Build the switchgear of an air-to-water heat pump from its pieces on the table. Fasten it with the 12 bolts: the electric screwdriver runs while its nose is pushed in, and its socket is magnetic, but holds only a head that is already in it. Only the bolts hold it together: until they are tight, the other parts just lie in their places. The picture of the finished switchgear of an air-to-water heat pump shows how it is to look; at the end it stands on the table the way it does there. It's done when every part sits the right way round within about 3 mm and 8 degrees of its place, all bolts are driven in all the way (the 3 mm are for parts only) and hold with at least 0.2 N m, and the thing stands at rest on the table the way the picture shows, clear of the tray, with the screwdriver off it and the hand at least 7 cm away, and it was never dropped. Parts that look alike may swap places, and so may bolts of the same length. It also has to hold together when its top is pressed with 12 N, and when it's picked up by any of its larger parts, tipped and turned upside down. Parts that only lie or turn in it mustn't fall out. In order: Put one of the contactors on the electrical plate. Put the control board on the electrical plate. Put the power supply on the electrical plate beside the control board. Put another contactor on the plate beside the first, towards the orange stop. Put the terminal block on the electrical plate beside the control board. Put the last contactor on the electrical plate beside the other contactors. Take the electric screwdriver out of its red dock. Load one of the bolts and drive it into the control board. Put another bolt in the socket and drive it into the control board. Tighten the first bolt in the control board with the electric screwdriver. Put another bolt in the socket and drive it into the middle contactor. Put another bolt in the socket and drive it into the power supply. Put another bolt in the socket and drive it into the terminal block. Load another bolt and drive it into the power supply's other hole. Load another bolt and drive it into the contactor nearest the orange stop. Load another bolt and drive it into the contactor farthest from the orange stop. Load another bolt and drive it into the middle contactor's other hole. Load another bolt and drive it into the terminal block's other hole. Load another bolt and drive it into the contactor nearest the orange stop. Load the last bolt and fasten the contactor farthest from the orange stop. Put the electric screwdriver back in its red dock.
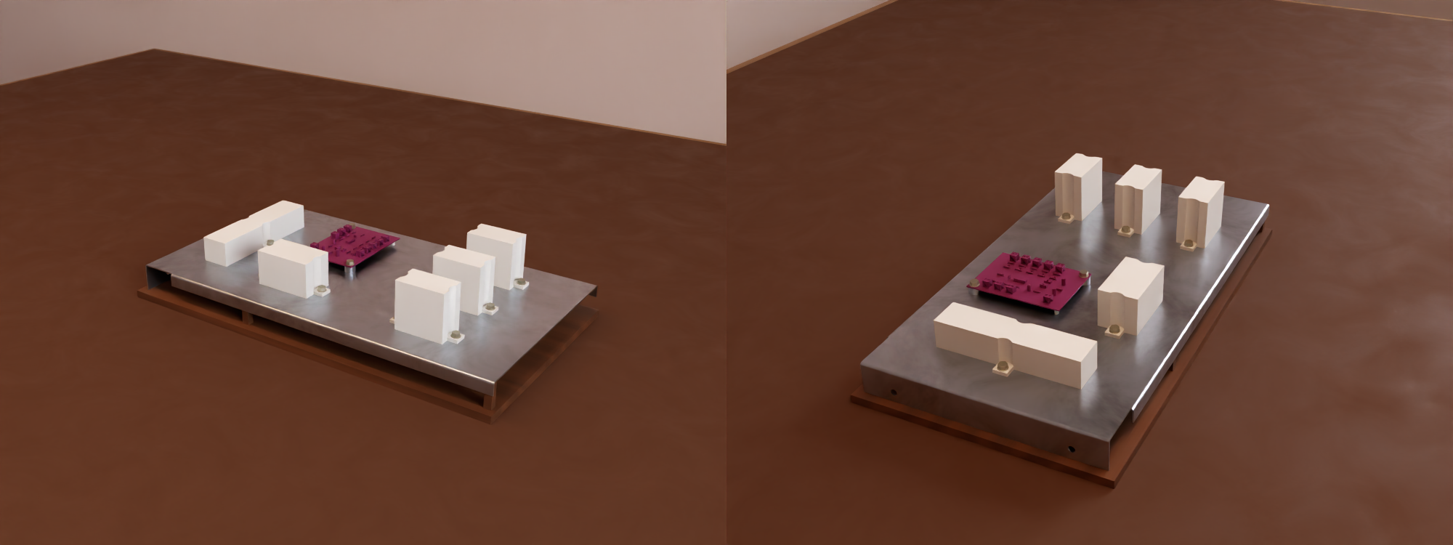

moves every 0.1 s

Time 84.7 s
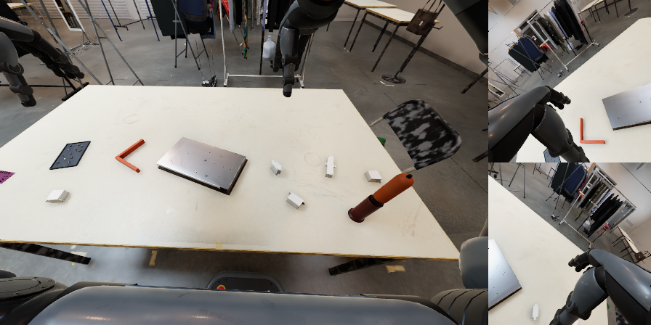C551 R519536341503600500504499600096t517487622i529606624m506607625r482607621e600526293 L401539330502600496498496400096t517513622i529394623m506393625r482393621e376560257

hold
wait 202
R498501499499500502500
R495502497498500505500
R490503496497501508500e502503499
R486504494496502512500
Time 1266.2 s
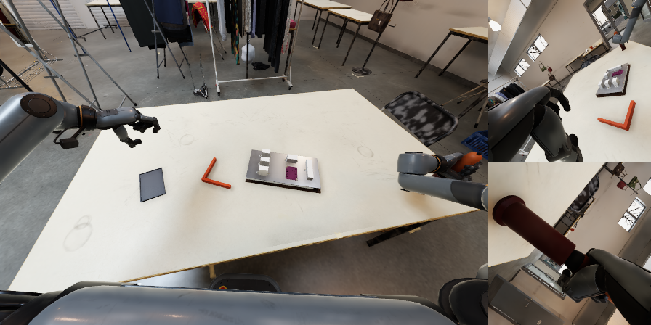C551 R695616328577500437563501577000t538559605i524537570m506536569r487533563e622557270 L419591350525595517426530440028t517484608i527423609m506456575r487459566e375568243

Ri498509487m503509489r502511491
Ri498509487m503509489r502511491
Ri498509487m503509489r502511491
Ri500502499m500503497r500504497
Rt499493507i499498513m500500502r500503500
Rt497475517i500511541m500510530r500502517
Rt486449519i503543554m500536549r499525548
Rt482445509i505567539m500567546r496558553
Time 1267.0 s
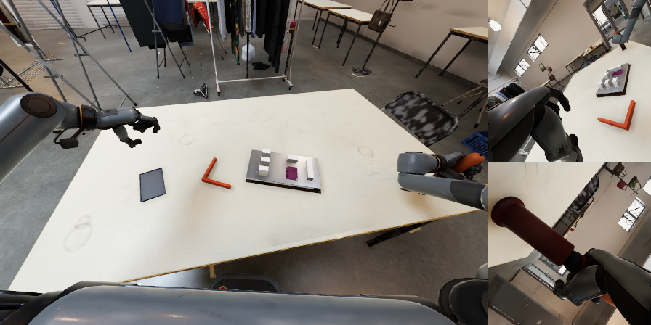C551 R695616328577500437563501577000t534531623i524549614m506546602r488536588e622558270 L419591350525595517426530440028t517484608i527423609m506456575r487459566e375568242

Rt484460500i505554511r494569533
Rt491477495i503527497m500527504
Ri501509498m500512499
Rm500507499r499507499
hold
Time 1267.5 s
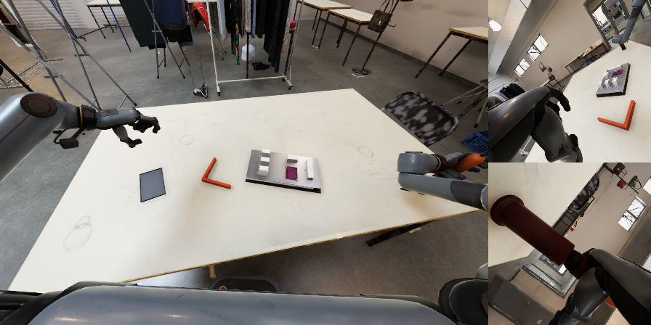C551 R695616328577500436564501577096t517488622i529605624m506605625r482605621e622558270 L419591350525595517426530440028t517484608i527423609m506456575r487459566e375568243

R499500500
R495500503
R489500508
R483499515
R477499521
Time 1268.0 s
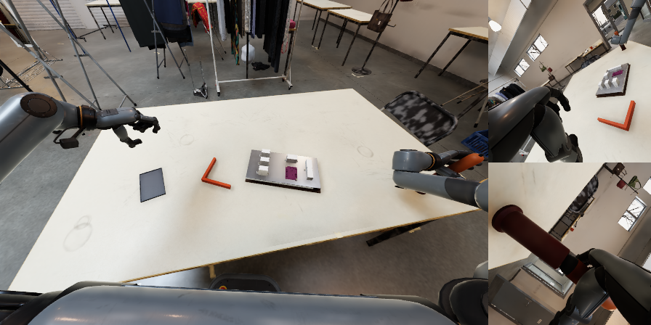C551 R691616332577500436564501577096t517488622i529606623m506607625r482607621e620558272 L419591350525595517426530440028t517484608i527423609m506456575r487459566e375568243

R472498525
R468498527 L499500500
R468498527
R473499522 L500500500
R481500515
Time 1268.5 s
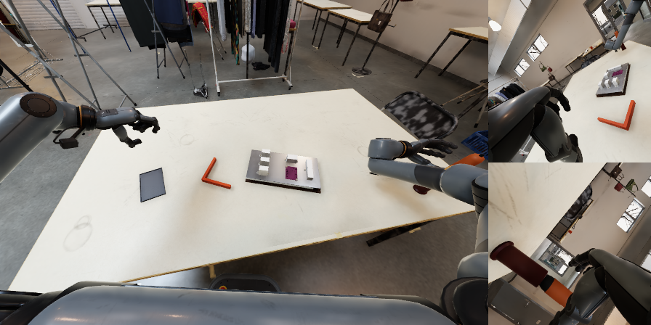C551 R675615345577500436564501577096t517488622i529606623m506607625r482607621e615562280 L419591350525595517426530440028t517484608i527423609m506456575r487459566e375568243

R488500509
R494500504
hold
hold
hold
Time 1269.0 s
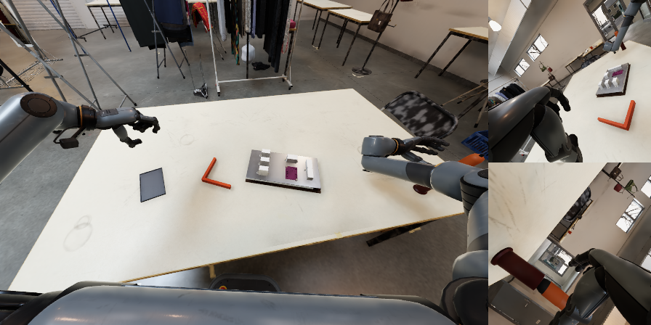C551 R672615347577500436564501577096t517488622i529606623m506607625r482607621e613563282 L419591350525595517426530440028t517484608i527423609m506456575r487459566e375568243

hold
hold
hold
hold
hold
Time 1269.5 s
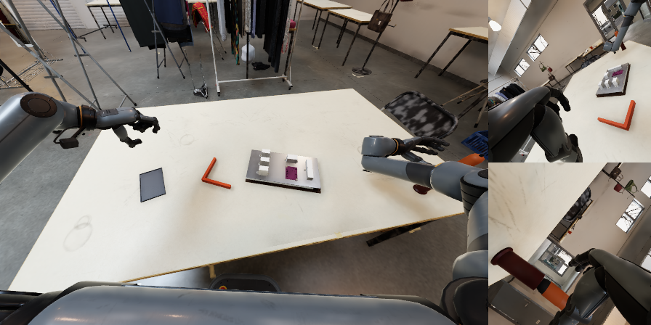C551 R672615347577500436564501577096t517488622i529606623m506607625r482607621e613563282 L419591350525595517426530440028t517484608i527423609m506456575r487459566e375568243

done
